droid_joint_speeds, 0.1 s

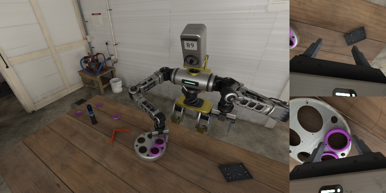R joints 77 26 -97 97 77 -80 32, 421 -73 47, 1 -1 -100, -66 75 -1, 82. L joints 81 64 -58 127 102 -111 64, 329 250 262, 0 0 -100, 0 100 0, 86. Torso joints 381. Base. Camera 1012 260 854, -68 -50 -54, -55 83 -7

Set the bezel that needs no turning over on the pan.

[0.04, 0.01, 0.03, 0.05, 0.04, -0.05, 0.02, 0.19, 0.00, 0.01, 0.00, 0.00, 0.00, 0.00, -0.01, 0.22, 0.001, 0.000, 0.000, 0.00]
